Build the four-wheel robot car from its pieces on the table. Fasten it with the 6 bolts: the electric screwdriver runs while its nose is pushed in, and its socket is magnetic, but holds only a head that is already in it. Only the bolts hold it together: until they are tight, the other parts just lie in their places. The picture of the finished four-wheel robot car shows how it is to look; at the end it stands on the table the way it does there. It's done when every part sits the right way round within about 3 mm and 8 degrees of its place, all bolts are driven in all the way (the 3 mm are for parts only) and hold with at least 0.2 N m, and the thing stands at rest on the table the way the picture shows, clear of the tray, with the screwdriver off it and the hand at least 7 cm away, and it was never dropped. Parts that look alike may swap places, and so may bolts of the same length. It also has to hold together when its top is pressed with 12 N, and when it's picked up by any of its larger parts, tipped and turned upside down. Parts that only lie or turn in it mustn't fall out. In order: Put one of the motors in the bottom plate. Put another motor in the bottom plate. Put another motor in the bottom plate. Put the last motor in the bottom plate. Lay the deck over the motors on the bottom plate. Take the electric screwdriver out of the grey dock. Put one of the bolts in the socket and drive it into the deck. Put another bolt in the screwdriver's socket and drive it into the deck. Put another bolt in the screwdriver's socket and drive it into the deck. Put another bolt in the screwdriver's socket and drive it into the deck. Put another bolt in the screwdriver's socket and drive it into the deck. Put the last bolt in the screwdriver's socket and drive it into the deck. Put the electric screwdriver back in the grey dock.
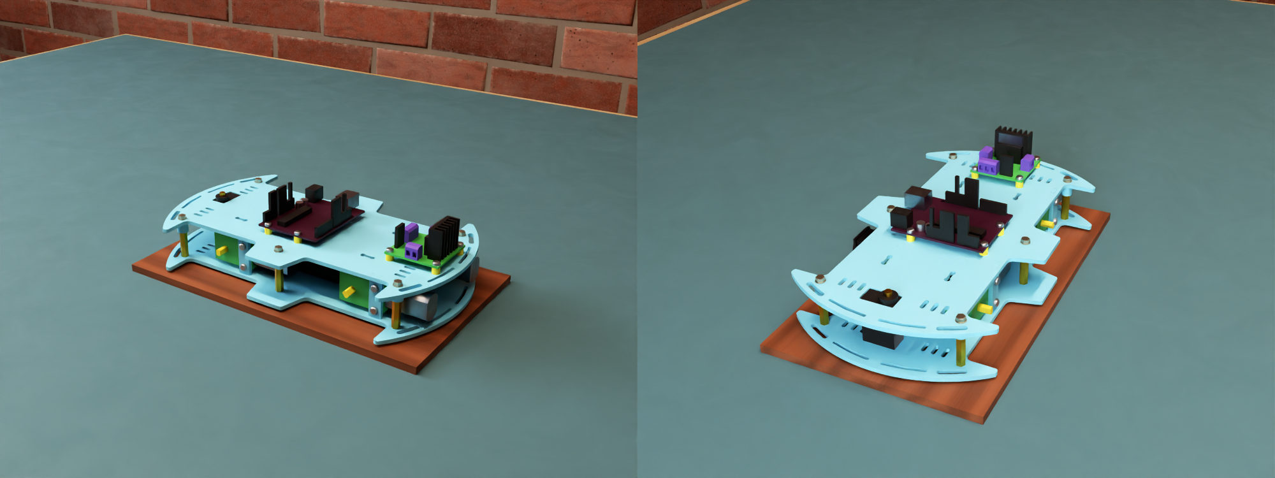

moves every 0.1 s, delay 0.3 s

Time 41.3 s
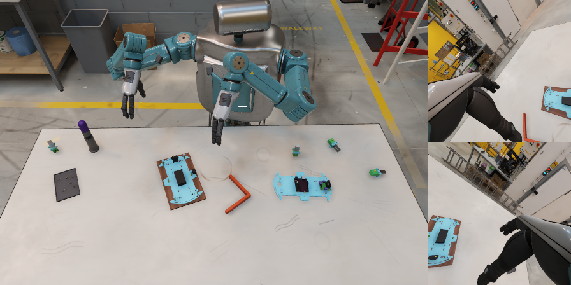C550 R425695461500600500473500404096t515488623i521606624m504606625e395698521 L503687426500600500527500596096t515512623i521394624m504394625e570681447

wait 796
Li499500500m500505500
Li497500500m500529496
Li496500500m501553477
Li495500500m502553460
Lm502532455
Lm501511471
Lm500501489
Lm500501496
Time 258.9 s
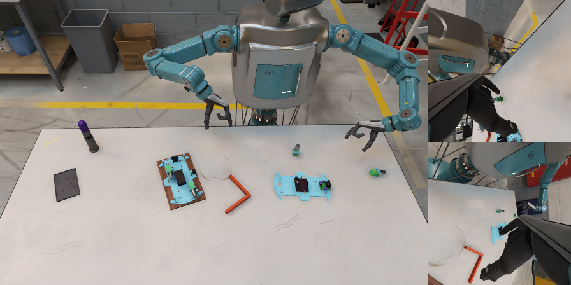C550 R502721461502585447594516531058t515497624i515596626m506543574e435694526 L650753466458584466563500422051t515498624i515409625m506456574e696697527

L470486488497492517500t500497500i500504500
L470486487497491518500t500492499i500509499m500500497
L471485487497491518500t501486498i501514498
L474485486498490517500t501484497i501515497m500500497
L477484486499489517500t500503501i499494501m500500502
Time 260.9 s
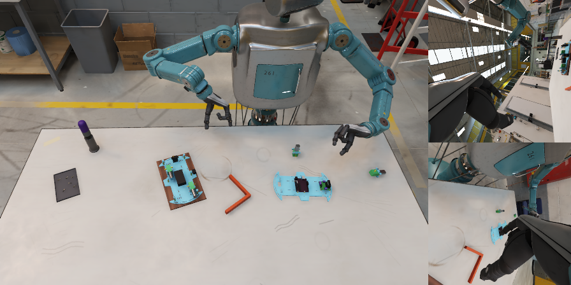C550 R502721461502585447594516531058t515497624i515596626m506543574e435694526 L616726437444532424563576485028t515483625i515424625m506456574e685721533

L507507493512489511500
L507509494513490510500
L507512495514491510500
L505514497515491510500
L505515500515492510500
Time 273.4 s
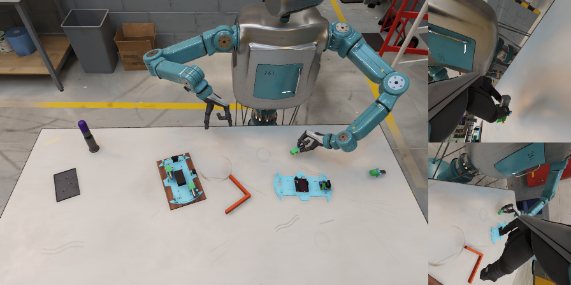C550 R502721461502585447594516531058t515497624i515596626m506543574e435694526 L595771473449586494544520412003t516466624i516441625m507455563e672694489

L500514500494507499500
L501513501
L501508501499500500500
hold
hold
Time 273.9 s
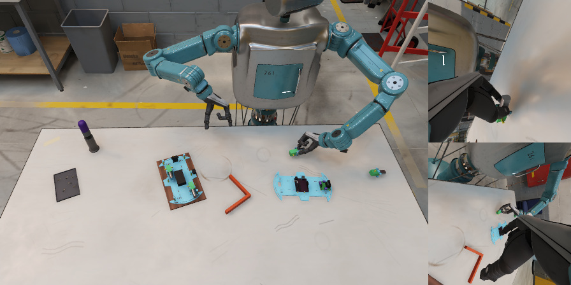C550 R502721461502585447594516531058t515497624i515596626m506543574e435694526 L595775472449585487525500403003t516466624i516441625m507455563e670693487

hold
Li502513495
Lt500493498i501506498
Lt500501500i500499500
hold
Lt500502500i500499500
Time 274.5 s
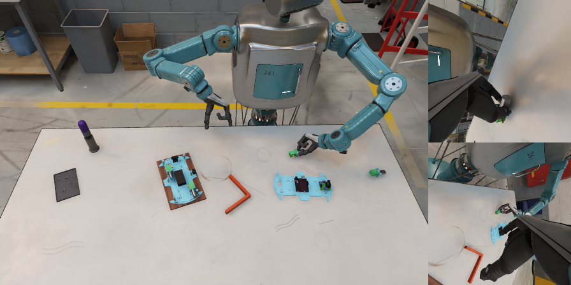C550 R502721461502585447594516531058t515497624i515596626m506543574e435694526 L595777473449585486525499403003t516466624i516441625m507455563e670694487

Lt500502500i500498500
Lt500503500i500497500
Lt500509500i500491500m500500502
Lt500510500i500489500m500501507
Li499491500m500501505
Lm500500506
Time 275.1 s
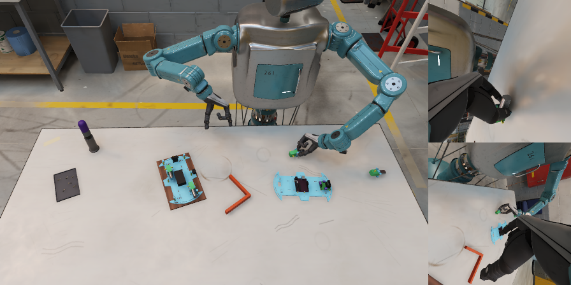C550 R502721461502585447594516531058t515497624i515596626m506543574e435694526 L595777473449585486525499403007t516469624i516439625m507455563e670694487

Lm500500506
hold
L501497500m500500502
L502492500m500500501
L504485501
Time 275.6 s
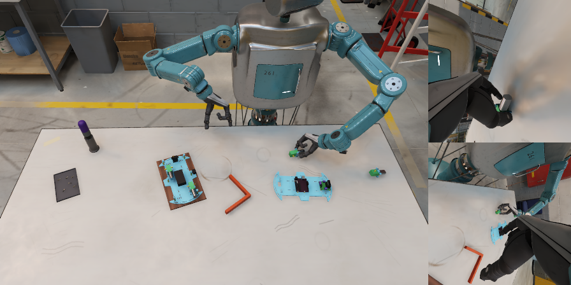C550 R502721461502585447594516531058t515497624i515596626m506543574e435694526 L595777473449585486525499403023t516479624i515427625m507456571e670694487

L506480502
L506477502
L505477501
L503483501
L501492500
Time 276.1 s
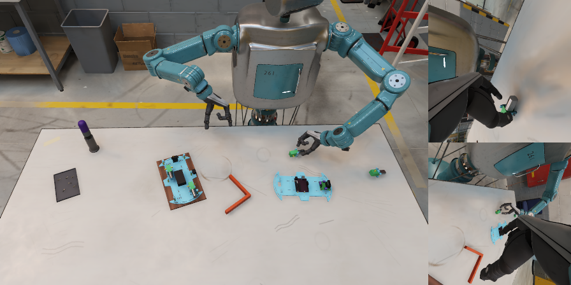C550 R502721461502585447594516531058t515497624i515596626m506543574e435694526 L597772473449585486525499403023t516479624i515427625m507456574e672691488

L500498500
hold
hold
hold
hold
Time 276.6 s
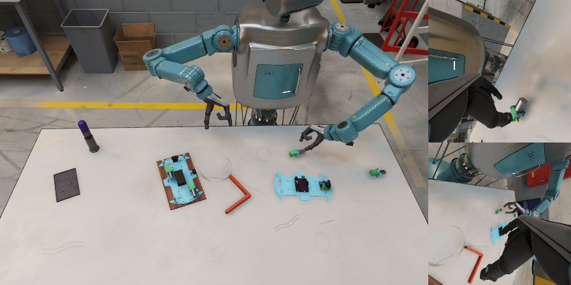C550 R502721461502585447594516531058t515497624i515596626m506543574e435694526 L598765473449585486525499403023t516479624i515427625m507456574e675687490

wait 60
L499499499
L493494495500496504500
L484487489500492508500
L479482487500488511500
L476480486500486513500
L475479485499486514500
L475478483499486514500
L477477482500485514500
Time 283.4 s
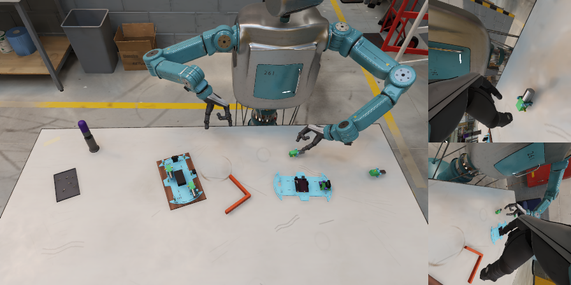C550 R502721461502585447594516531058t515497624i515596626m506543574e435694526 L592760469443580481535502406023t516479624i515427625m507456574e676688490

R501501500 L481477481500485514500
R511505501502500500500 L485476479500485513500
R523510501504501500500 L488475478501484512500
R534515501506501500500 L492475477501484512500
R541519502507501500500 L495476477501484512500
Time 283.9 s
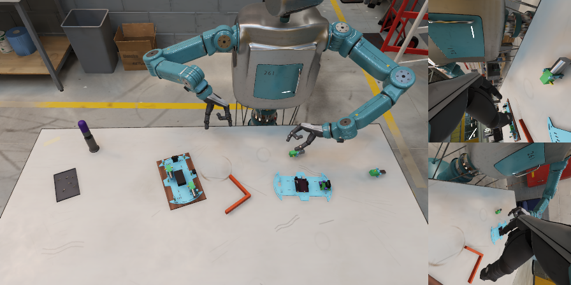C550 R502721461502585447594516531058t515497624i515596626m506543574e435694526 L580747459432564463556513418023t516479624i515427625m507456574e678692493

R546520502507502500500 L498476477502484512500
R549520502508502499500 L500476477503484511500
R549520503508502499500 L503477476503484510500
R547520504508501499500 L505479476503483510500
R546521504508501499500 L508480477504483510500
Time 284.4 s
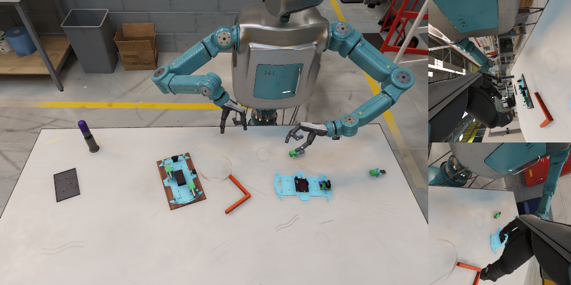C550 R520729463501590457594513530058t515497624i515596626m506543574e445708511 L576734447434550445573528438023t516479624i515427625m507456574e680696497

R546521504508502499500 L511480477504483510500
R547521505508502500500 L515482477505483509500
R547520504508501500500 L517484477505483508500
R548521504508501499500 L519485478506483508500
R548522504508502499500 L522487479506483508500
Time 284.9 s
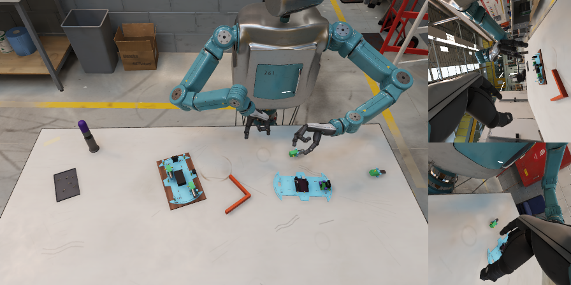C550 R542740465501595470595509529058t515497624i515596626m506543574e465721498 L579723435443544430581544462023t516479624i515427625m507456574e681700501

R547522504508502499500 L525489481507483508500
R546522503508502499500 L526491482507483507500
R545521503507502499500e541510499 L527493484508484507500
R544519503507501499500 L529495485509484506500
R538516504506501499500 L531497487509484506500
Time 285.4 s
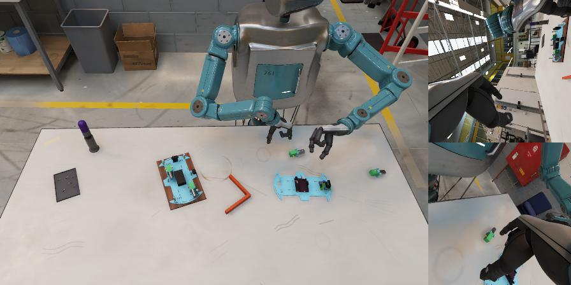C550 R570752469500599487596504527058t515497624i515596626m506543574e487728492 L591715422462545419580560496023t516479624i515427625m507456574e684703505

R530513503505501499500 L531498489510484506500
R517508502 L531501491511484505500
R506502501 L531502493511485505500
R501500500 L532504497512485505500
L532505500513486505500
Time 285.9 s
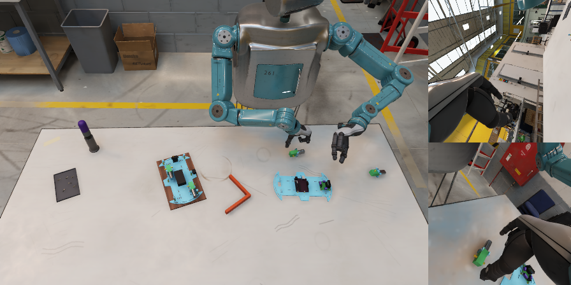C550 R591762471500600499597500525058t515497624i515596626m506543574e506731491 L608713414480556419569567529023t516479624i515427625m507456574e687702510

L533505503513486504500
L534507505514487504500
L533509508514488503500
L531511512515488503500
L530511516516489503500
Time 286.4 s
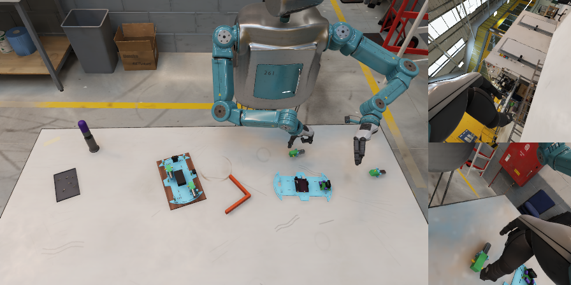C550 R593763472500600500597500525058t515497624i515596626m506543574e508731492 L626715414494571430550562560023t516479624i515427625m507456574e692697514

L529511519517490503500
L528511522517490503500
L526510525517491503500
L525508528518493502500
L524506531519494502500
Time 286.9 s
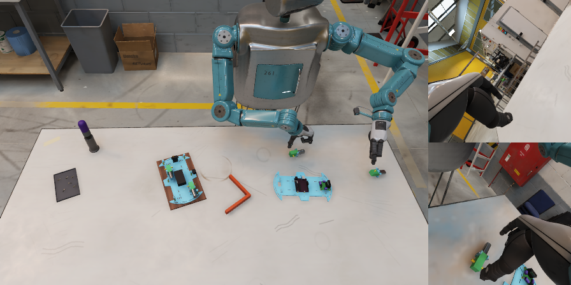C550 R593762472500600500597500525058t515497624i515596626m506543574e508731492 L642721422501588452532545584023t516479624i515427625m507456574e697689521

L520505534519495501500
L517504534518496501500
L513504529515497501500
L510504523511497501500
L506502513507499500500
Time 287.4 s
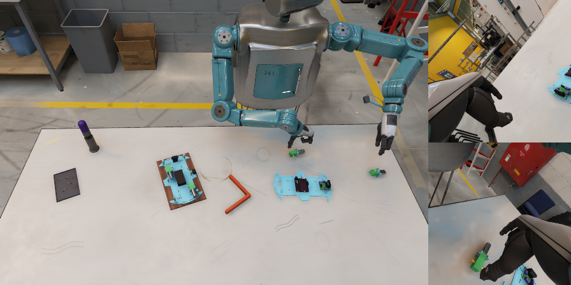C550 R593762472500600500597500525058t515497624i515596626m506543574e508731492 L655726439501599483518517597023t516479624i515427625m507456574e700681531

L503501505503500500500
hold
hold
hold
hold
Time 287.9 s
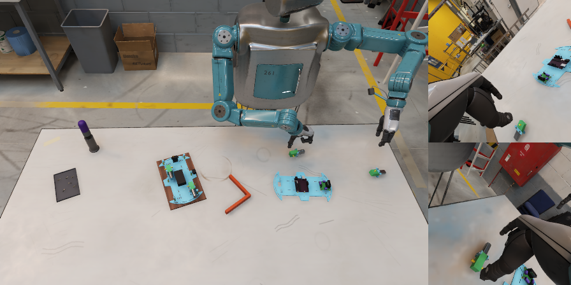C550 R593762472500600500597500525058t515497624i515596626m506543574e508731492 L659727450500600500514500599023t516479624i515427625m507456574e701678536

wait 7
R500502500
R499510500
R498520500
R498526499
R499527499
R500523500
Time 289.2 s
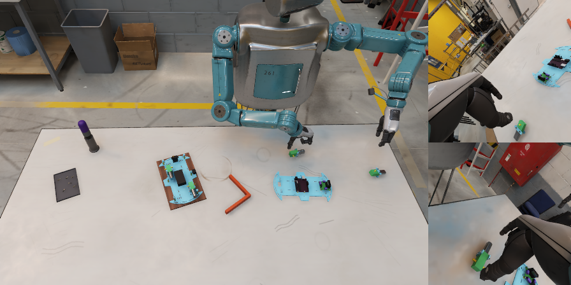C550 R593765472500600500597500525058t515497624i515596626m506543574e508732492 L659727449500600500514500599023t516479624i515427625m507456574e701678536

R500517500
R501509500
hold
hold
Rt500503500i500499500
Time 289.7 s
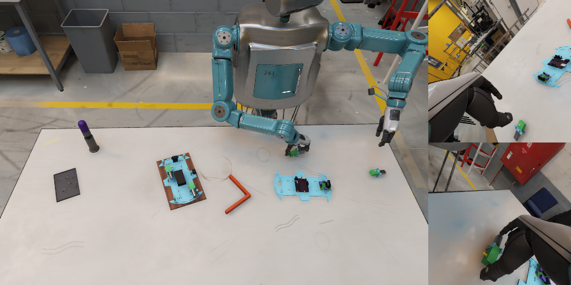C550 R592777471500600500597500525058t515497624i515596626m506543574e507735495 L659727449500600500514500599023t516479624i515427625m507456574e701678536

Rt500505500i500496500
Rt500505500
Rt500505500i500497500
Rt500505500i500497500
Rt500505500i500497500
Rt500505500i500497500
Rt500499500i500497500
Rt500499500i500497500
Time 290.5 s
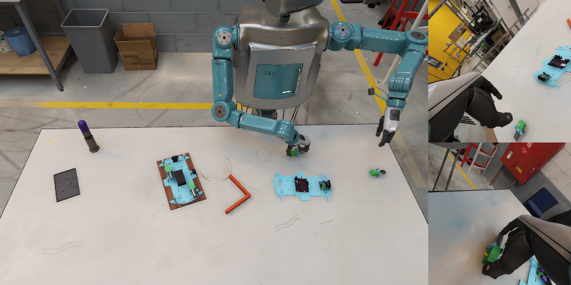C550 R592777471500600500597500525047t515505624i515591626m506543574e507735496 L659727449500600500514500599023t516479624i515427625m507456574e701678536

Ri500501500
Rt500507500i500496500
Rt500513500i500490500m500500497
Rt501518499i501485499
Rt501516499i501485500m500500497
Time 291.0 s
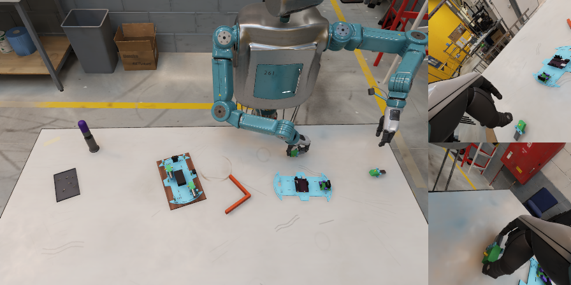C550 R593777471500600500597500525046t515505624i515589626m506543574e507735496 L659727449500600500514500599023t516479624i515427625m507456574e701678536

Rt501517499i501484500m500500497
Rm500500497
R500499500i501484499m500500497
R499493500m500500497
R499485500m500500497
R500477500m500500497
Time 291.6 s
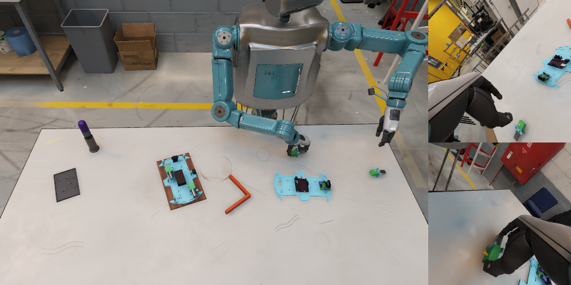C550 R592777471500600500597500525042t515508624i516587626m506543570e507735496 L659727449500600500514500599023t516479624i515427625m507456574e701678536

R501474500m500500497
R501482500m500501498
R500493500
Rm500501499
Rm500501499
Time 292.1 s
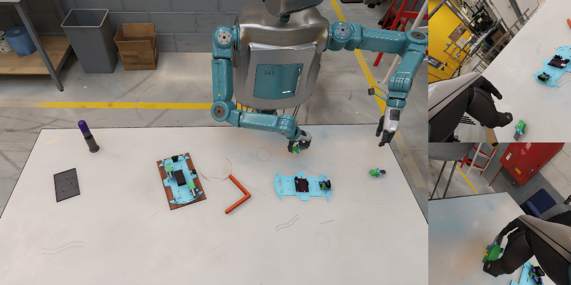C550 R592769471500600499597500525042t515508624i516587626m507543565e507733493 L659727449500600500514500599023t516479624i515427625m507456574e701678536

hold
hold
hold
hold
hold
hold
hold
hold
hold
hold
R500500500
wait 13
R496500499500501500500
R485500497500504500500
R472499495501509501500
R461499493501512501500
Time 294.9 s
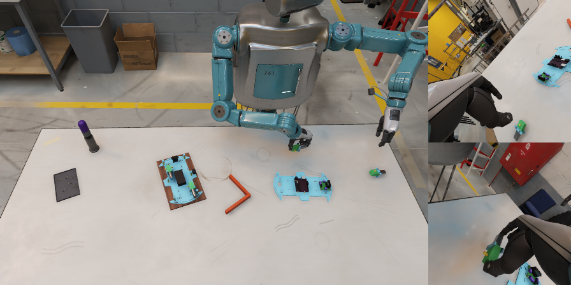C550 R592767471500600500597500525043t515508624i516587626m506545563e507733493 L659727449500600500514500599023t516479624i515427625m507456574e701678536

R456499492501514501500
R453499492501516501500
R451498492501516502500
R451497492501516502500
R452497491500516502500
